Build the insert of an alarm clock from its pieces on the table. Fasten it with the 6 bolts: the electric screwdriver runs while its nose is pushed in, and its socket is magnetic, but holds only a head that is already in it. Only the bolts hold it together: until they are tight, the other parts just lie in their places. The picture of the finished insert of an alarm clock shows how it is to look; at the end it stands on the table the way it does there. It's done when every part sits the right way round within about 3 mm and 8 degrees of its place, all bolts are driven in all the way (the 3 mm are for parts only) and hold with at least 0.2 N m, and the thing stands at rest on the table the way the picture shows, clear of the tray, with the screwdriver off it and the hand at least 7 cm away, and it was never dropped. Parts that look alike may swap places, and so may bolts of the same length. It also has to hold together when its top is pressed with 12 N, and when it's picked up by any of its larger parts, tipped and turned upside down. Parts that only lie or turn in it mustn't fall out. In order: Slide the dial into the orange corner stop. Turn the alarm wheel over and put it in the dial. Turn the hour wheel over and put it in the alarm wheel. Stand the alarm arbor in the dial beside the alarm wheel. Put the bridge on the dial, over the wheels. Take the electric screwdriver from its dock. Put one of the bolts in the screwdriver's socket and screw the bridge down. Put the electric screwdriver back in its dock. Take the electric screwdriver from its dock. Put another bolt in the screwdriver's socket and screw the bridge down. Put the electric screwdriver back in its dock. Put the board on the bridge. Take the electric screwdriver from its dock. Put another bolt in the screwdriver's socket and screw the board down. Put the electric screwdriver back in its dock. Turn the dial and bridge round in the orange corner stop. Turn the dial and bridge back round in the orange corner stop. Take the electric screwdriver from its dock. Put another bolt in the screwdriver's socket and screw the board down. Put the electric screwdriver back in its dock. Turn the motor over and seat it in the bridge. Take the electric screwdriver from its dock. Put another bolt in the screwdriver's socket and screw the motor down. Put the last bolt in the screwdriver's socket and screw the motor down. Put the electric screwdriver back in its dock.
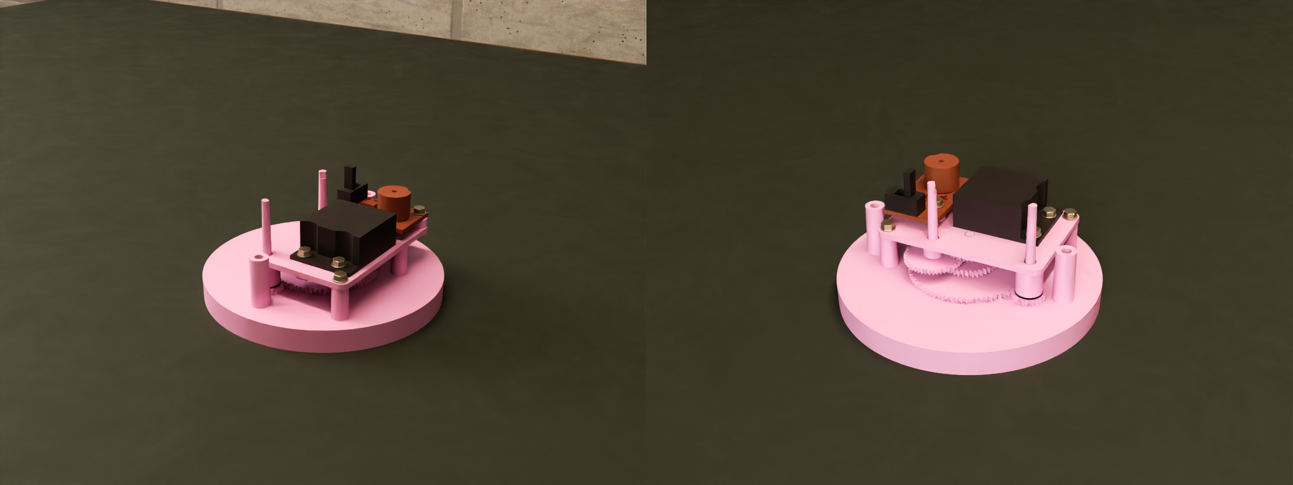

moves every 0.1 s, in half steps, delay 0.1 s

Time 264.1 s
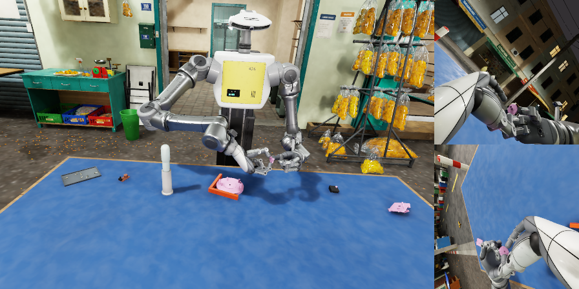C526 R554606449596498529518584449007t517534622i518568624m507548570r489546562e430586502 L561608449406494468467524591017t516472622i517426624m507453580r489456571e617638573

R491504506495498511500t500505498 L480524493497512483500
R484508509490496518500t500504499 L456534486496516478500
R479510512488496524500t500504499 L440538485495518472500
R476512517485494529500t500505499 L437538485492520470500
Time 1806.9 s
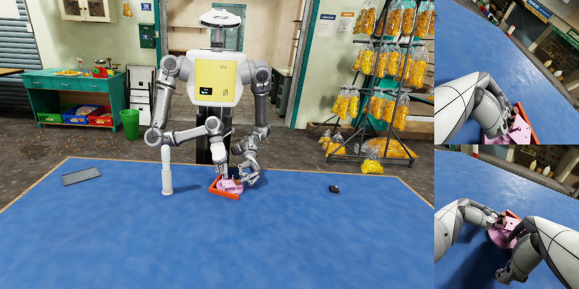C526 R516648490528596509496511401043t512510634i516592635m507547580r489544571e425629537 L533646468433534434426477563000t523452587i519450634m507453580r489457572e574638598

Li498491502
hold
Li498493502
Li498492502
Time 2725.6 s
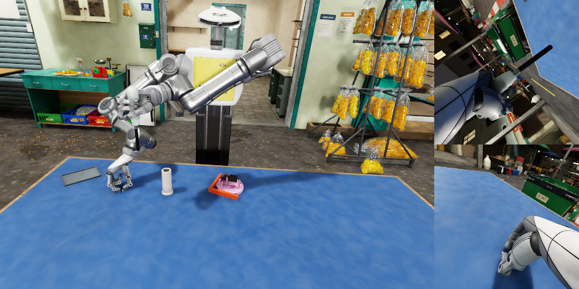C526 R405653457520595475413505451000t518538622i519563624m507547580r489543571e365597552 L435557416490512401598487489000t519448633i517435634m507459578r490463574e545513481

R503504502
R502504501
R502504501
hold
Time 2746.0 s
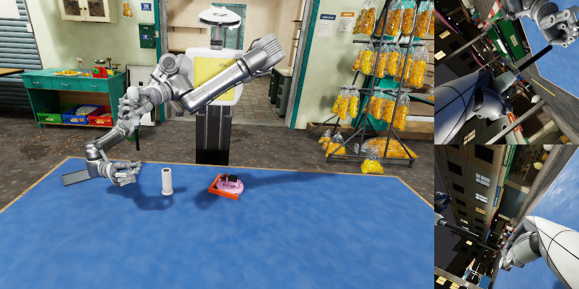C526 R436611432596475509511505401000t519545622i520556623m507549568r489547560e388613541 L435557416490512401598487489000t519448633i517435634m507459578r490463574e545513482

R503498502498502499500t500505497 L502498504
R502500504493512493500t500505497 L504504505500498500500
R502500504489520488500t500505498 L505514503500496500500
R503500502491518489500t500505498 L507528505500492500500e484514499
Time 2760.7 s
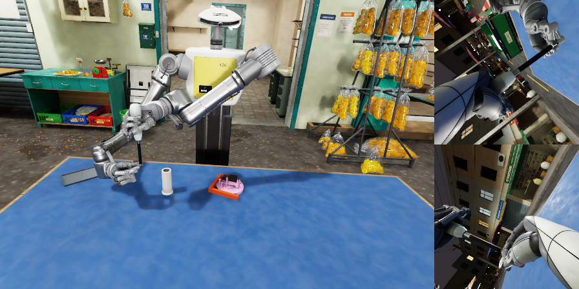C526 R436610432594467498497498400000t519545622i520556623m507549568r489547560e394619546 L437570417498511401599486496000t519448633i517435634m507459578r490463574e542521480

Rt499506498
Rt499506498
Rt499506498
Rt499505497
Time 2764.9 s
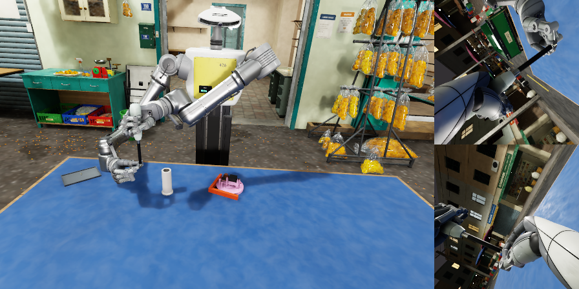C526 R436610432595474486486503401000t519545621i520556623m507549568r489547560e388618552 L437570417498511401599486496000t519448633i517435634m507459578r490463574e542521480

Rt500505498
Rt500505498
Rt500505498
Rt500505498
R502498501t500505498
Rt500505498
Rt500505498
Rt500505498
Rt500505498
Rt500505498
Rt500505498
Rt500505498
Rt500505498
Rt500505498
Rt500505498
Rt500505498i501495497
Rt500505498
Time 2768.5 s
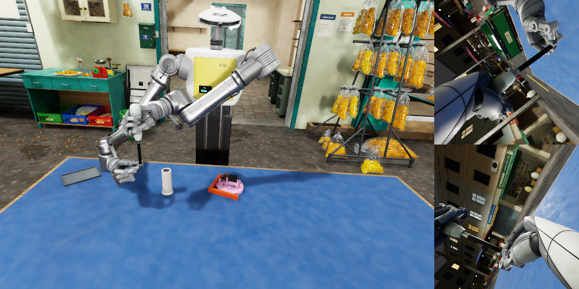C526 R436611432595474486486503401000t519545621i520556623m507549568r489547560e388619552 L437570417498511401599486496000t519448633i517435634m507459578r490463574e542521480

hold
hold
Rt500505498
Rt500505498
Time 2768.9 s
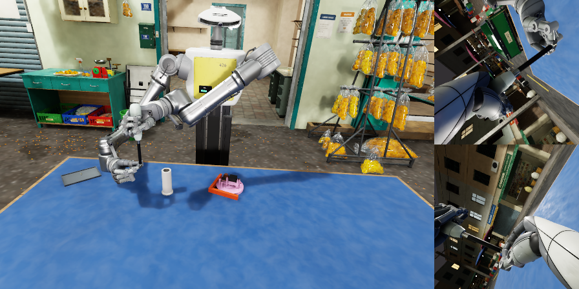C526 R436611432595474486486503401000t519545622i520556623m507549568r489547560e388619552 L437570417498511401599486496000t519448633i517435634m507459578r490463574e542521480

Rt500505498
Rt500505498
Rt500505498
Rt500505498
Rt500505498
Rt500505498
Rt500505498
Rt500505498
Rt500505498
Rt500505498
Rt500505498
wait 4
R502498504503500500500
R502498504508496499500
R500498503514494498500
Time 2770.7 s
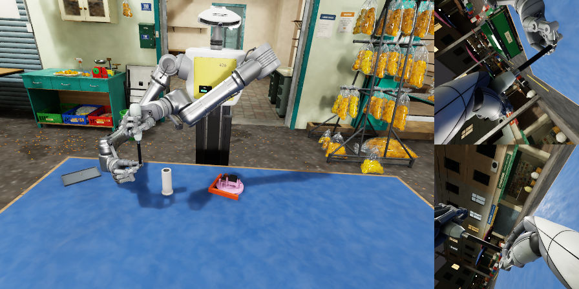C526 R436611432595473486486504401000t519545622i520556623m507549568r489547560e388618552 L437570417498511401599486496000t519448633i517435634m507459578r490463574e542521480

R500498503515494496500
R502498504512494496500
hold
hold
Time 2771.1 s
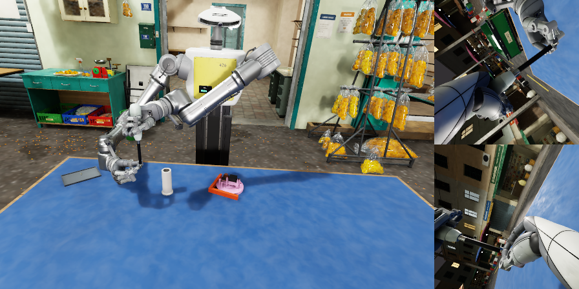C526 R436611432595472487491514401000t519545622i520556623m507549568r489547560e383615552 L437570417498511401599486496000t519448633i517435634m507459578r490463574e542521480

hold
R500498503
hold
hold
hold
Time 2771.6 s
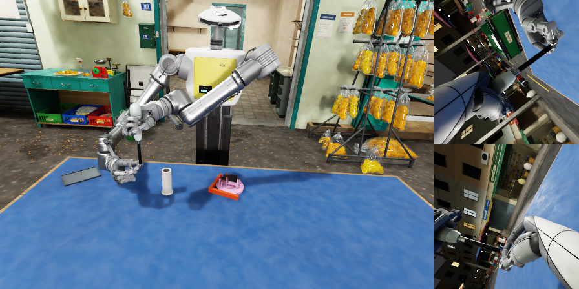C526 R436611432595472488491515401000t519545622i520556623m507549568r489547560e383615552 L437570417498511401599486496000t519448633i517435634m507459578r490463574e542521480

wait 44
Rt502504498
Rt502504498
hold
Rt502504499
Rt502504499
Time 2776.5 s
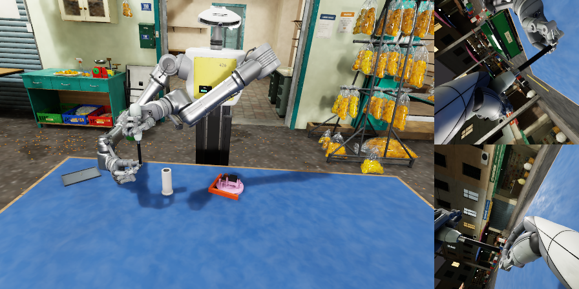C526 R436611432595472488491515401000t519545622i520556623m507549568r489547560e383615552 L437570417498511401599486496000t519448633i517435634m507459578r490463574e542521480

Rt502504499
Rt502504498
Rt502505498
Rt502505498
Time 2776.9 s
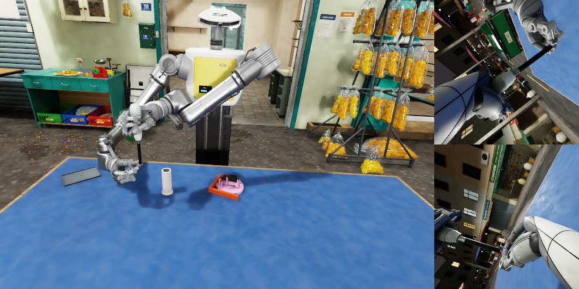C526 R436611432595472488491515401000t519545622i520556623m507549568r489547560e383615552 L437570417498511401599486496000t519448633i517435634m507459578r490463574e542521480

Rt502504499
Rt502504499
Rt502504498
Rt502504498
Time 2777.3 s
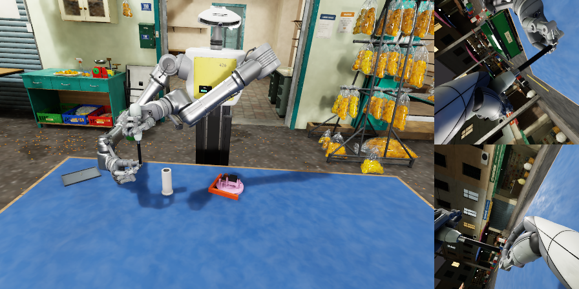C526 R436611432595472488491515401000t519545622i520556623m507549568r489547560e383615552 L437570417498511401599486496000t519448633i517435634m507459578r490463574e542521480

Rt502505498
Rt502505498
Rt502505498
Rt502505498
Rt502505498
Rt502505498
Rt502505498
Rt502505498
Rt502505498
Rt502505498
Rt502505498
Rt502505498
Rt502505498
Rt502505498
Rt502505498
Rt502505498
Rt502505498
Rt502505498
Rt502505498
Rt502505498
Rt502505498
Rt502505498
Rt502505498
Rt502505498
Rt503505498
Rt503505498
Rt503505498
R503496502500496500500t503505498
R504496501500490500500t503505498
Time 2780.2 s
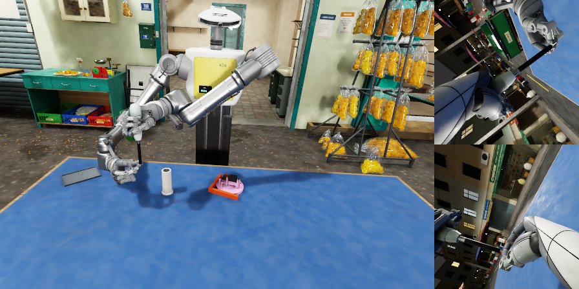C526 R436611432595472488492515401000t519545622i520556623m507549568r489547560e383615552 L437570417498511401599486496000t519448633i517435634m507459578r490463574e542521480

R503496500499490502500t503505498
R503496500499494502500t503505498
Rt503505498
R502498504t503505498
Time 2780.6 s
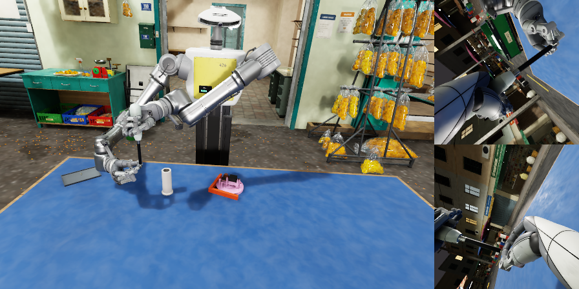C526 R436611432596472493497515401000t519545622i520556623m507549568r489547560e383614549 L437570416498511401599486496000t519448633i517435634m507459578r490463574e542521480

Rt503505498
Rt503505498
Rt503505498
Rt503505498
Rt503505498
Rt503505498
Rt503505498
Rt503505498
Rt503505498
Rt503505498
Rt503505498
Rt503505498
Rt503505498
Rt503505498
Rt503505498
Rt503505498
Rt503505498
Rt503505498
Rt503505498
Rt503505498
Rt503505498
Rt503505498
Rt503505498
Rt503505498
Rt503505498
Rt503505498
Rt503505498
Rt503505498
Rt503505498
Rt503505498
Rt503505498
Rt503505498
Rt503505498
Rt503505498
Rt503505498
Rt503505498
R503496502t503505498
R503494502t503505498
Rt503505498
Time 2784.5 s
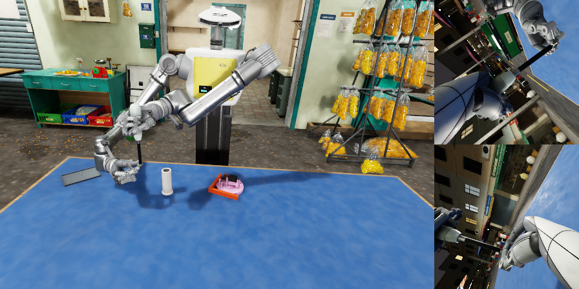C526 R436611432596472493497515401000t519545622i520556623m507549568r489547560e383614549 L437570417498511401599486496000t519448633i517435634m507459578r490463574e542521480

Rt503505498
R500496503t503505498
Rt503505498
R502496501t503505498
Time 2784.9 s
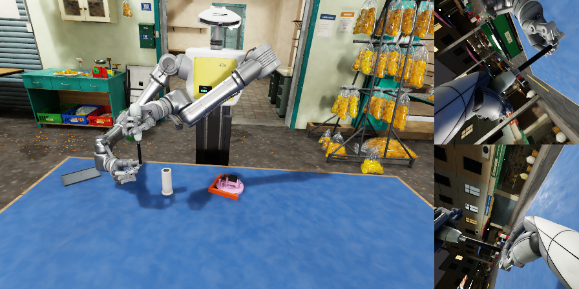C526 R436610432596473493497515401000t519545622i520556623m507549568r489547560e383614549 L437570417498511401599486496000t519448633i517435634m507459578r490463574e542521480

Rt503505498
Rt503505498
Rt503505498
Rt503505498
Rt503505498
Rt503505498
Rt503505498
Rt503505498
Rt503505498
Rt503505498
Rt503505498
Rt503505498
Rt503505498
Rt503505498
Rt503505498
Rt503505498
Rt503505498
Rt503505498
Rt503505498
Rt503505498
Rt503505498
Rt503505498
Rt503505498
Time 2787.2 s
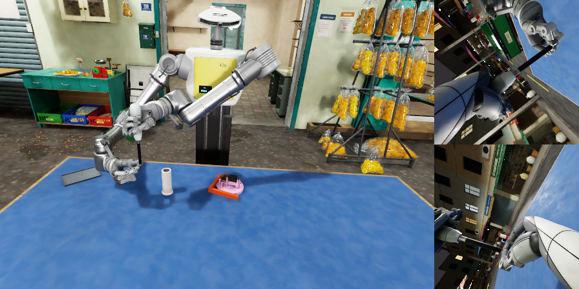C526 R436610432596473493497515401000t519545622i520556623m507549568r489547560e383614549 L437570417498511401599486496000t519448633i517435634m507459578r490463574e542521480

Rt503505498
Rt503505498
Rt503505498
Rt503505498
Rt503505498
Rt503505498
Rt503505498
Rt503505498
Rt503505498
Rt503505498
Rt503505498
Rt503505498
Rt503505498
Rt503505498
Rt503505498
Rt503505498
Rt503505498
Rt503505498
Rt503505498
Rt503505498
Rt503505498
Rt503505498
Rt503505498
Rt503505498
Rt503505498
Rt503505498
Rt503505498
Rt503505498
Rt503505498
Rt503505498
Rt503505498
Rt503505498
Rt503505498
Rt503505498
Rt503505498
Rt503505498
Rt503505498
Rt503505498
Rt503505498
Rt503505498
Rt503505498
Rt503505498
Rt503505498
Rt503505498
Rt503505498
R502496504t503505498
Rt503505498
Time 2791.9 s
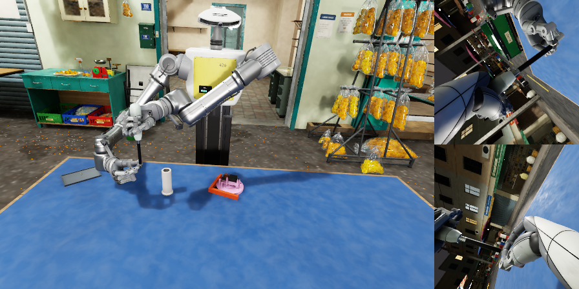C526 R436610432596473493497515401000t519545622i520556623m507549568r489547560e383614549 L437570417498511401599486496000t519448633i517435634m507459578r490463574e542521480

Rt503505498
R500498503t503505498
Rt503505498
Rt503505498
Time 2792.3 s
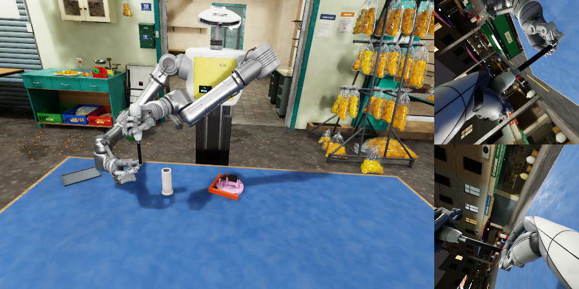C526 R436610432596473493497515401000t519545622i520556623m507549568r489547560e383614549 L437570417498511401599486496000t519448633i517435634m507459578r490463574e542521480

Rt503505498
Rt503505498
Rt503505498
Rt503505498
Rt503505498
Rt503505498
Rt503505498
Rt503505498
Rt503505498
Rt503505498
Rt503505498
Rt503505498
Rt503505498
Rt503505498
Rt503505498
Rt503505498
Rt503505498
Rt503505498
Rt503505498
Rt503505498
Rt503505498
Rt503505498
Rt503505498
Rt503505498
Rt503505498
Rt503505498
Rt503505498
Rt503505498
Rt503505498
Rt503505498
Rt503505498
Rt503505498
Rt503505498
Rt503505498
Rt503505498
Rt503505498
Rt503505498
Rt503505498
Rt503505498
Rt503505498
R502498501500496500500t503505498
R502498501500494500500t503505498
Rt503505498
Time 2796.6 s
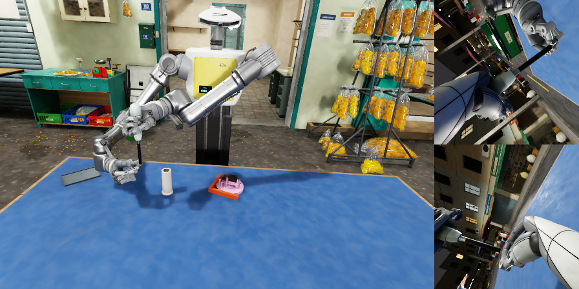C526 R436610432596472495499515401000t519545622i520556623m507549568r489547560e383614549 L437570417498511401599486496000t519448633i517435634m507459578r490463574e542521480

R503496502t503505498
Rt503505498
R503496502t503505498
Rt503505498
R500496503t503505498
Rt503505498
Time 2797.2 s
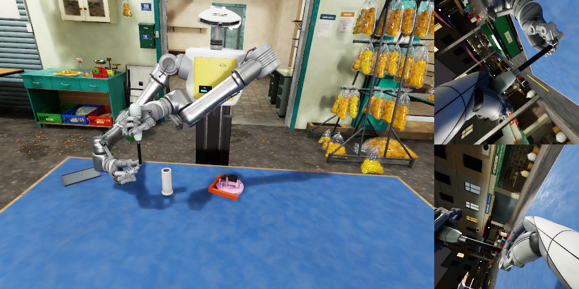C526 R436610432596472496500515401000t519545622i520556623m507549568r489547560e383614548 L437570417498511401599486496000t519448633i517435634m507459578r490463574e542521480

Rt503505498
Rt503505498
R500494503t503505498
Rt503505498
Rt503505498 Lt500497499
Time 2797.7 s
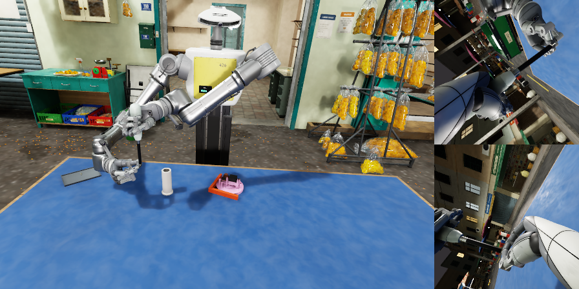C526 R435610432596472496500515401000t519545622i520556623m507549568r489547560e383613548 L437570417498511401599486496000t519448633i517435634m507459578r490463574e542521480

R503498502t503505498 Lt500497499
Rt503505498 Lt500497499
Rt503505498 Lt500497499
Rt503505498 Lt499498499
Rt503505498 Lt499498499
Rt503505498 Lt499498500
Rt503505498 Lt499498500
Rt503505498
Rt503505498 Lt500497499
Rt503505498 Lt500497499
Rt503505498 Lt500497499
Rt503505498 Lt500497499
Rt503505498 Lt500497499
Rt503505498 Lt500497499
Rt503505498 Lt500497499
Rt503505498 Lt500497499
Rt503505498 Lt500497499
Rt503505498 Lt500497499
Rt503505498 Lt500497499
Rt503505498 Lt500497499
Rt503505498 Lt500497499
Rt503505498 Lt500497499
Rt503505498 Lt500497499
Rt503505498 Lt500497499
Rt503505498 Lt500497499
Rt503505498 Lt500497499
Rt503505498 Lt500497499
Rt503505498 Lt500497499
Rt503505498 Lt500497499
Rt503505498 Lt500497499
Rt503505498 Lt500497499
Rt503505498 Lt500497499
Rt503505498 Lt500497499
Rt503505498 Lt500497499
Rt503505498 Lt500497499
Rt503505498 Lt500497499
Rt502503499i500498499 Lt500497499
Rt500501500i500499500 Lt500497499
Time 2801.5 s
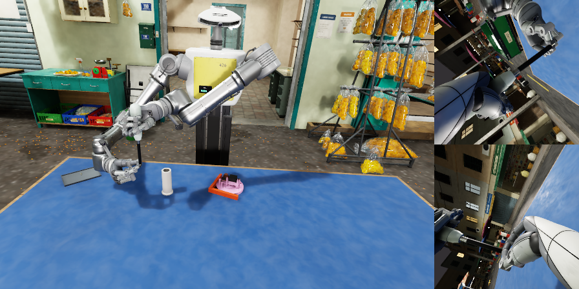C526 R436610432596472496500515401000t519545622i520556623m507549568r489547560e383613548 L437570417498511401599486496000t519448633i517434634m507459578r490463574e542521480

Rt500499500i500501500 Lt500497499
Lt499498499
Rt500498500i500502500
Rt500497500i500503500m500499502r500499502
Rt499496500i499504500m500499504r500498504
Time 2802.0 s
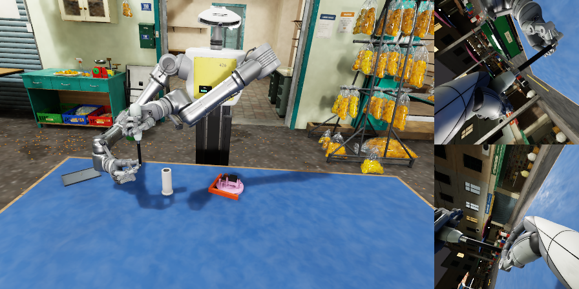C526 R436610432596472496500515401000t519544622i520558623m507549568r489547560e383613548 L437570417498511401599486496000t519448633i517434634m507459578r490463574e542521480

Rt499496500m500499506r500498506
Ri499502500m500500507r500498507
Rm500500504r500499506
Rt499497500i499503500m500500502r500499504
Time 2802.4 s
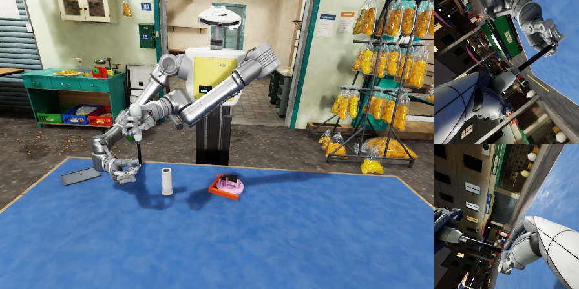C526 R436610432596472496500515401000t518539622i519562623m507547575r489544568e383613548 L437570417498511401599486496000t519448633i517434634m507459578r490463574e542521480

R503498502m500500502r500500502
Rr500500501
Rm499500502r500500501
Rm499500502
Rm500500502
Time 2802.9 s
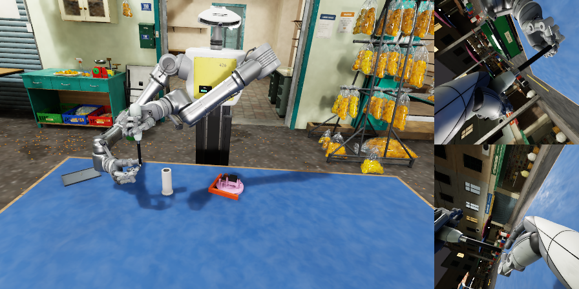C526 R436610432596472496500515401003t517537622i519565623m507547578r489543571e383613548 L437570417498511401599486496000t519448633i517434634m507459578r490463574e542521480

R503496502m500500502
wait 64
Rt500499500i500501500
Rt499495500i499504500
R502498504t499494500i499506500
hold
hold
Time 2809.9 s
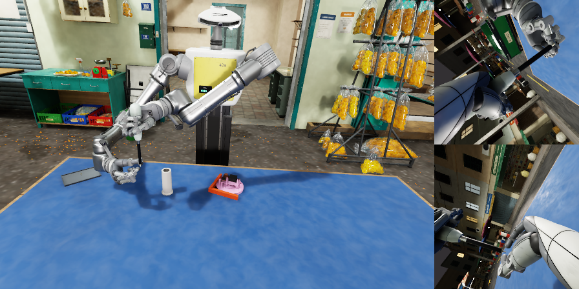C526 R436610432596472496500515401009t517533622i518568623m507547580r489543571e383613548 L437570417498511401599486496000t519448633i517434634m507459578r490463574e542521480

hold
R502498501
R499500502
R493500503
R483502503
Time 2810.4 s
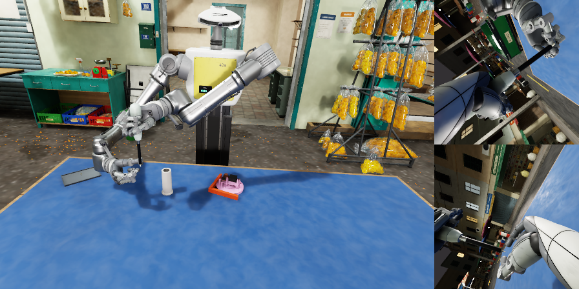C526 R436610432596472496500515401012t516531622i518571623m507547580r489543571e383614548 L437570417498511401599486496000t519448633i517434634m507459578r490463574e542521480

R474504506499500502500t500499500
R481502509497498508500t499496500i499504500 L510498507
R498498513497496515500t499492500i499507500 L522502513e510492500
R519490518495492521500t499490500i499510500 L546510522502498501500t500497499
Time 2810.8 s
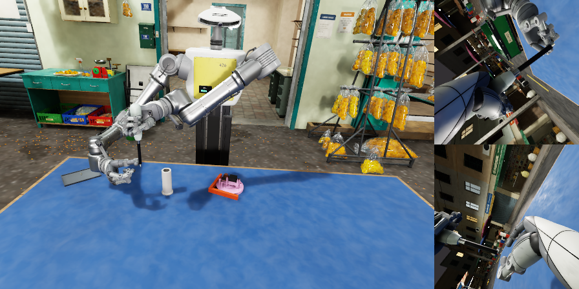C526 R431612433597474496500514401014t516530622i518572623m507547580r489543571e382613548 L437570417498511401599486496000t519448633i517434634m507459578r490463574e542521480

R536486522492490529500t498489503i499511503 L567516530t499498499
R546484525491488533500t498490505i499511506 L584522534502496501500t500497499
R552486527492488536500t498489508i500510508e461458490 L588524537t500497499e566504497
R552492527492488536500t498493506 L591526541500496500500t500497499
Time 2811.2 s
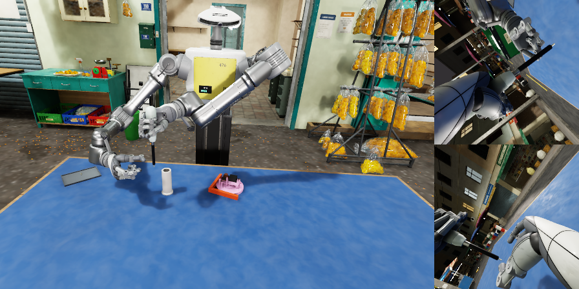C526 R437610438600494504505510401033t514517625i516586627m507547580r489543571e376608549 L450574422499511401599487497000t519448633i517434634m507459578r490463574e553520479

R552496527490488535500t498494504 L592524547500496500500t499498499e568506504
R555500526490488535500t500499501 L594526546t499499499
R557502527490490535500 L597526543502496501500e573512507
R558506528492490536500 L598528542
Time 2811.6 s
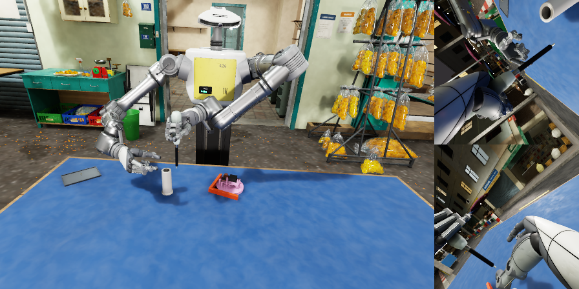C526 R448611443597520513512505401044t512509631i517592632m507547580r489543571e368599546 L469580432500511401599487499000t519448633i517434634m507459578r490463574e569521480

R557510530492488536500 L596530545500496500500e571518513
R555510529490488535500 L593530545500494500500
R554508528490488535500 L589524543e568516521
R555508529492488536500 L591524541500496500500
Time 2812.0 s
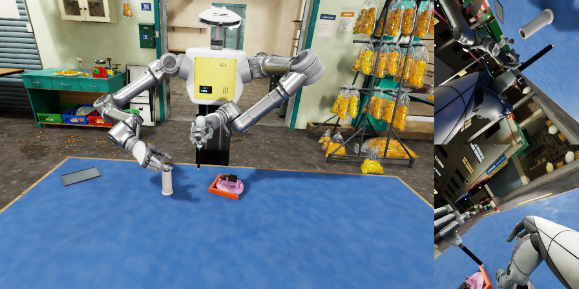C526 R460614449587546518519503402043t512510631i517592632m507547580r489543571e365590541 L490586441503511401599487501000t519448632i517435634m507459578r490463573e585525483

R558508528492488536500 L593528541502496501500e586534534
R559506527490488535500 L598528542502496501500e595542542
R561508528490488535500 L599526543500496500500
R560510530490488535500 L596526545500496500500e596538562
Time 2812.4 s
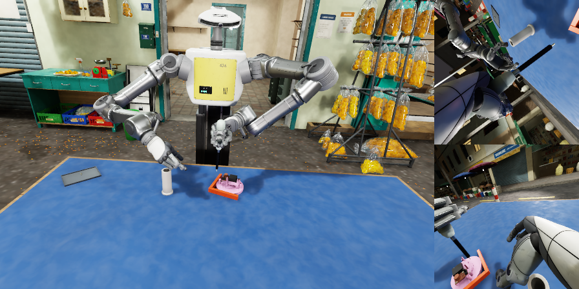C526 R471617455570568522527503404043t512510631i517592632m507547580r489543571e369590534 L509592450505512401599488503000t519448632i517435634m507459578r490463573e603531491

R557514530490488535500 L590528546
R555514529492488536500 L574526537
R557512527492488536500 L553524525500498500500e551526546
R558520528490488535500e561498445 L531526512
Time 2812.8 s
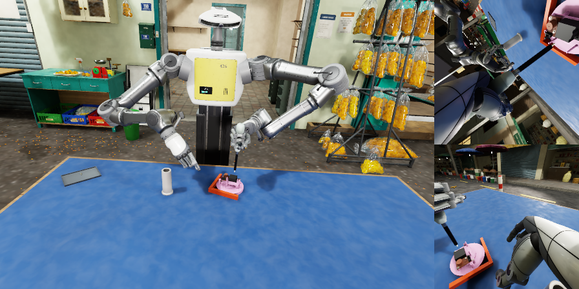C526 R483621461548585522535504406043t512510631i517592632m507547580r489543571e378593524 L528598459506512401599488505000t519448632i517435634m507459578r490463573e621537503

R558524528490488535500 L514522505e511522512
R555530529490488535500 L500512503
R555536533492488536500 L498506503
R553538532491490533500 L496500502
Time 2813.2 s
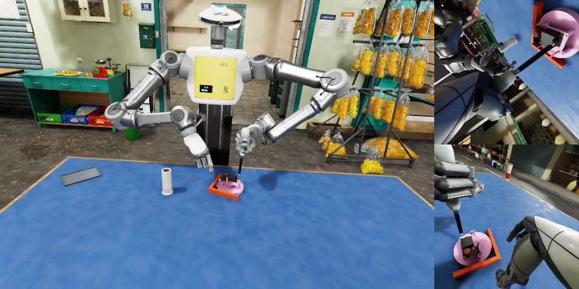C526 R495627467522596519541508409043t512510631i517592632m507547580r489543571e391593514 L532603460507511401599488506000t519448632i517435634m507459578r490463573e625543507

R552536527493490531500
R541536521494490525500
R527538514496494517500
R513534509496496509500
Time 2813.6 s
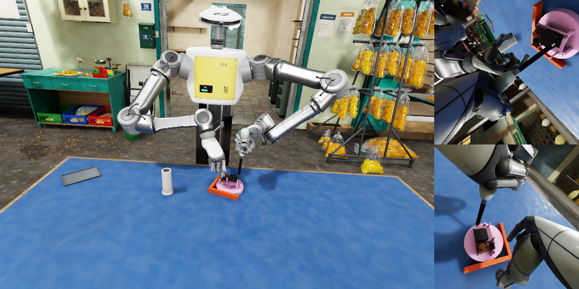C526 R505635472498599514545513412043t512510631i517592632m507547580r489543571e407595506 L532603460507511401599488506000t519448632i517435634m507459578r490463573e625543507

R504524505
R500514503500500500500
hold
R500500500
